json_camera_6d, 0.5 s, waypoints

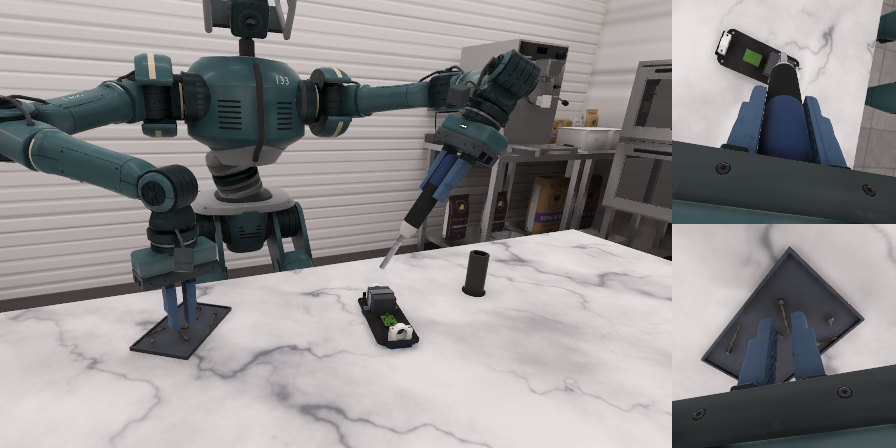R -243 148 601, -4 95 31, -73 18 -66, 14. L 165 -58 639, -52 82 22, -34 -44 83, 31. Base. Camera 373, 4 -95 -31
{"right": {"position": [-0.243, 0.148, 0.601], "rotation": [0.680, 0.248, -0.690, -0.732, 0.182, -0.656], "gripper": 0.014}, "left": {"position": [0.165, -0.058, 0.639], "rotation": [-0.779, -0.359, -0.514, -0.343, -0.441, 0.829], "gripper": 0.031}, "base": [0.000, 0.000, 0.000]}

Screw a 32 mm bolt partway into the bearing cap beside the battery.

{"right": {"position": [-0.243, 0.148, 0.601], "rotation": [0.680, 0.247, -0.690, -0.732, 0.183, -0.656], "gripper": 0.014}, "left": {"position": [0.126, -0.035, 0.617], "rotation": [-0.760, -0.577, -0.301, -0.106, -0.346, 0.932], "gripper": 0.001}, "base": [0.000, 0.000, 0.000]}
